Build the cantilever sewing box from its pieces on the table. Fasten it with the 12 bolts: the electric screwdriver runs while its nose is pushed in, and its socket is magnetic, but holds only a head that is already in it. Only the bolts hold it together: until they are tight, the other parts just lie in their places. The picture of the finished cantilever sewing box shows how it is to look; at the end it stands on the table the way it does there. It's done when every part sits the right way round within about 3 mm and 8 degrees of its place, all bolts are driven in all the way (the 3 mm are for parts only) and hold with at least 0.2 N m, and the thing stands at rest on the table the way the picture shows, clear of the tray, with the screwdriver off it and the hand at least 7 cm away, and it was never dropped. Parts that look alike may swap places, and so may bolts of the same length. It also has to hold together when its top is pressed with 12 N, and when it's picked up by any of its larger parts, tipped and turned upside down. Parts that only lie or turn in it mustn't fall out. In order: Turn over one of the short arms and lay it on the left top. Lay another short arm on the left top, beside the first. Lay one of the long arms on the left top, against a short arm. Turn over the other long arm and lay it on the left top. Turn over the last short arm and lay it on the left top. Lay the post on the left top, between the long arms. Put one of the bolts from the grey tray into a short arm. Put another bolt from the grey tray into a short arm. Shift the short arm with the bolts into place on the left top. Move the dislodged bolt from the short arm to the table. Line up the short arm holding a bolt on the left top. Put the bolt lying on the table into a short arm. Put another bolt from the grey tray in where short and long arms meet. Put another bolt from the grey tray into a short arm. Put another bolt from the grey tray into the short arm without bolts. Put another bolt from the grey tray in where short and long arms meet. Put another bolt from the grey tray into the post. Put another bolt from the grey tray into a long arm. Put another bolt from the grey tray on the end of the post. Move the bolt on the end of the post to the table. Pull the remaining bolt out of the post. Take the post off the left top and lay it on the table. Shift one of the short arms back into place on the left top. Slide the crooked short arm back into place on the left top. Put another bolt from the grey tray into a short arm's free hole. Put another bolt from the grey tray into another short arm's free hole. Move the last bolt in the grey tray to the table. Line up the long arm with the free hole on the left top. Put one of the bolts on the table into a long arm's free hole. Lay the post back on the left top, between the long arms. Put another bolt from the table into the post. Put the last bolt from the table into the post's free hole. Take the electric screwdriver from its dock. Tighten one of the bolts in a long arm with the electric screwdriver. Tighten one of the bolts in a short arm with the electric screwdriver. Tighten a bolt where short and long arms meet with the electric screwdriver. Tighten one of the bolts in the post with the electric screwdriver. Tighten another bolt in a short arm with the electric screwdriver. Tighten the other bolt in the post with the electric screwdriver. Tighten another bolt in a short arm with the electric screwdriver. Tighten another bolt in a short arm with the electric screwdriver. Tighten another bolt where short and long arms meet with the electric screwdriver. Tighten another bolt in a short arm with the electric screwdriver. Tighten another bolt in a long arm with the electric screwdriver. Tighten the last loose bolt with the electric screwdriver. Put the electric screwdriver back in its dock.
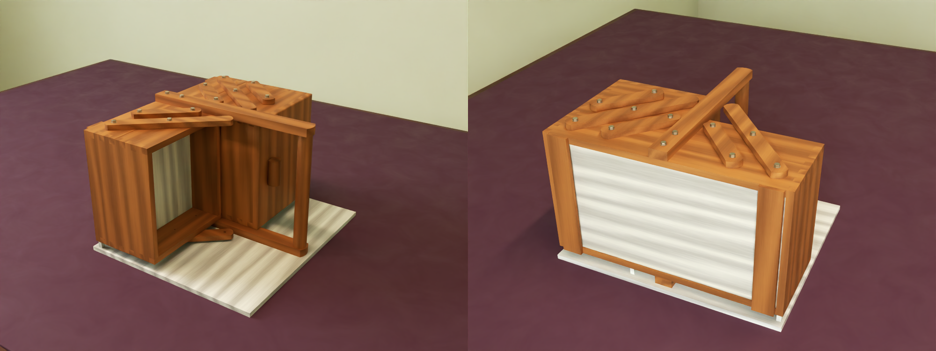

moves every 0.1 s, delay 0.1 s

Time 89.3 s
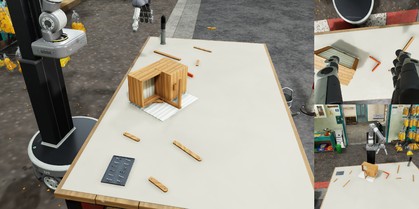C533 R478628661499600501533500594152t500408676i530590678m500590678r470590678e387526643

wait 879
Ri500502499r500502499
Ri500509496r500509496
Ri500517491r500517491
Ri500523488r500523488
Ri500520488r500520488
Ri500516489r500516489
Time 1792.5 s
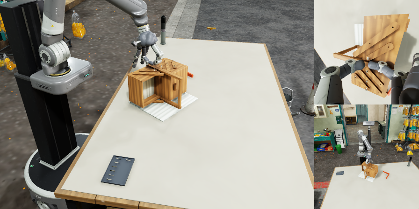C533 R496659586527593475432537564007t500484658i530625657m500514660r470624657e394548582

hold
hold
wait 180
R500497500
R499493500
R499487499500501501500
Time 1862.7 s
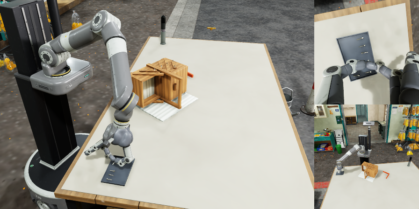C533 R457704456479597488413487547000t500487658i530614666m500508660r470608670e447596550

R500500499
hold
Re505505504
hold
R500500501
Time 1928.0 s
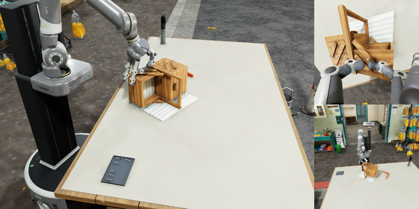C533 R489660575532592523427540445007t500484658i530624657m500514660r470625657e384549586

R499491499
R500486498
R500482497500500501500
R498484490500499502500
R496489482499498502500
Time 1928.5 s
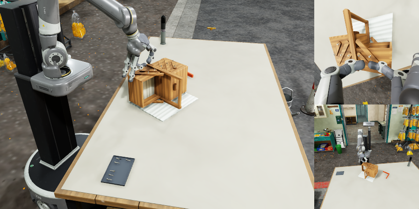C533 R488653574532592523426539445007t500484658i530624657m500514660r470625657e381549585

R494499472499496504500
R492508464499495505500
R492515459498495505500t500501500
R491516456498495505500
R490517456498495506500
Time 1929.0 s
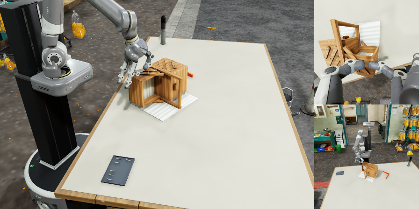C533 R484655555523595523428532438007t500484658i530624657m500514660r470625657e389550586

R489519456498495506500
R489520456497495506500
R489520457497495505500
R490521457497495505500
R491522457497494505500
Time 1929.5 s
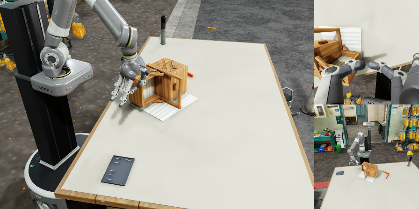C533 R478666531510597521432522430006t500485658i530624657m500514660r470625657e408556582

R491522458497494505500e533519486
R491521459497495505500
R491521459496495505500
R490521457496495505500
R489521457496494505500
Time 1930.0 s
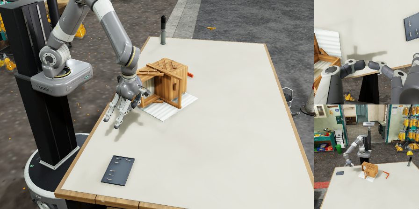C533 R472678507498599516439511422006t500485658i530624657m500514660r470625657e425566573

R489521458496494504500
R489520458496495504500
R489519457496495505500
R490520457496494504500
R490521458496494504500
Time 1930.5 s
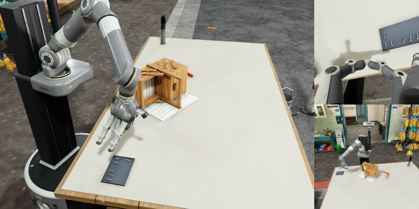C533 R466690483487599510447501415006t500485658i530624657m500514660r470625657e435579559

R490521458495494504500
R490521459495494504500
R490520460495494504500
R491519461495495503500
R493517468496496502500
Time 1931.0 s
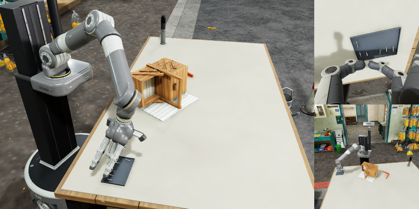C533 R459701460478598501458492410006t500485658i530624657m500514660r470625657e441593545

R495515476497496502500
R498510485
R499506492498499500500
R499503497
hold
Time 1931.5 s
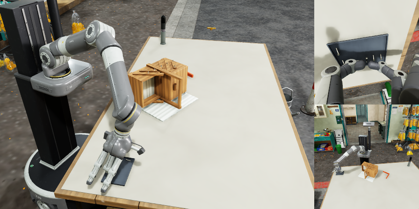C533 R457708450475597497463487408006t500485658i530624657m500514660r470625657e442602537

hold
hold
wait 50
R501501500500501500500
R501503499500503500500
R501505499500503500500
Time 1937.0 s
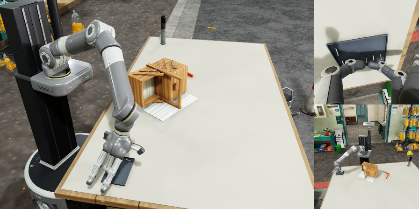C533 R457708450476597496462487408006t500485658i530624657m500514660r470625657e442602537

R501505499500502500500
R501504500
R500504500
R500504500
R500503500
